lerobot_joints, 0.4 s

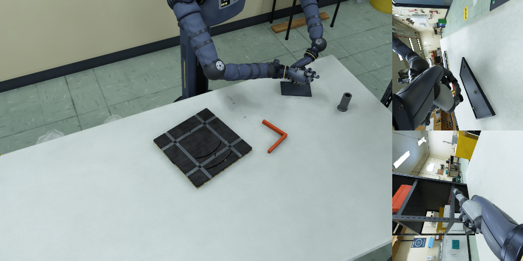R joints 52 9 -98 79 120 49 59, 563 163 205, 33 88 35, 92 -21 -34, 0, tips 64 96 80, 22 34 62, 6 30 59, -11 27 53, -27 39 71. L joints 30 53 -61 88 -54 46 22, 474 167 37, 60 -50 -62, 64 77 0, 0, tips 19 -40 107, 19 -52 108, 7 -45 63, -10 -43 56, -22 -42 51. Torso joints 738. Base. Camera 1246 -1119 1369, -49 41 -77, 64 77 0
{"right_j1.pos": 51.8, "right_j2.pos": 9.5, "right_j3.pos": -98.4, "right_j4.pos": 78.9, "right_j5.pos": 119.7, "right_j6.pos": 48.9, "right_j7.pos": 59.5, "right_grip.pos": 0, "right_thumb_x.pos": 64.3, "right_thumb_y.pos": 95.9, "right_thumb_z.pos": 80.1, "right_index_x.pos": 22.1, "right_index_y.pos": 34.2, "right_index_z.pos": 62.4, "right_middle_x.pos": 5.5, "right_middle_y.pos": 30.3, "right_middle_z.pos": 58.8, "right_ring_x.pos": -11.4, "right_ring_y.pos": 26.6, "right_ring_z.pos": 53.3, "right_little_x.pos": -27.4, "right_little_y.pos": 39.3, "right_little_z.pos": 71.3, "left_j1.pos": 29.8, "left_j2.pos": 52.7, "left_j3.pos": -60.8, "left_j4.pos": 87.9, "left_j5.pos": -54.2, "left_j6.pos": 46.4, "left_j7.pos": 22.5, "left_grip.pos": 0, "left_thumb_x.pos": 18.7, "left_thumb_y.pos": -39.7, "left_thumb_z.pos": 106.5, "left_index_x.pos": 19.0, "left_index_y.pos": -52.0, "left_index_z.pos": 108.0, "left_middle_x.pos": 6.7, "left_middle_y.pos": -45.2, "left_middle_z.pos": 62.8, "left_ring_x.pos": -10.1, "left_ring_y.pos": -43.1, "left_ring_z.pos": 55.9, "left_little_x.pos": -21.7, "left_little_y.pos": -41.9, "left_little_z.pos": 50.9, "t1.pos": 738.1, "forward.pos": 0.0, "left.pos": 0.0, "turn_left.pos": 0.0}

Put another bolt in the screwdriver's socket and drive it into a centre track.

{"right_j1.pos": 51.5, "right_j2.pos": 9.3, "right_j3.pos": -98.5, "right_j4.pos": 78.8, "right_j5.pos": 119.4, "right_j6.pos": 49.1, "right_j7.pos": 59.6, "right_grip.pos": 0, "right_thumb_x.pos": 64.0, "right_thumb_y.pos": 96.0, "right_thumb_z.pos": 80.1, "right_index_x.pos": 21.8, "right_index_y.pos": 34.8, "right_index_z.pos": 61.5, "right_middle_x.pos": 5.3, "right_middle_y.pos": 32.4, "right_middle_z.pos": 58.6, "right_ring_x.pos": -10.9, "right_ring_y.pos": 27.8, "right_ring_z.pos": 51.3, "right_little_x.pos": -27.7, "right_little_y.pos": 39.9, "right_little_z.pos": 68.7, "left_j1.pos": 28.7, "left_j2.pos": 52.5, "left_j3.pos": -59.4, "left_j4.pos": 87.8, "left_j5.pos": -52.7, "left_j6.pos": 46.3, "left_j7.pos": 19.7, "left_grip.pos": 0, "left_thumb_x.pos": 18.1, "left_thumb_y.pos": -46.7, "left_thumb_z.pos": 102.3, "left_index_x.pos": 20.1, "left_index_y.pos": -45.9, "left_index_z.pos": 104.5, "left_middle_x.pos": 6.7, "left_middle_y.pos": -45.2, "left_middle_z.pos": 63.1, "left_ring_x.pos": -10.6, "left_ring_y.pos": -42.6, "left_ring_z.pos": 56.3, "left_little_x.pos": -21.3, "left_little_y.pos": -41.9, "left_little_z.pos": 50.9, "t1.pos": 738.2, "forward.pos": 0.0, "left.pos": 0.0, "turn_left.pos": 0.0}
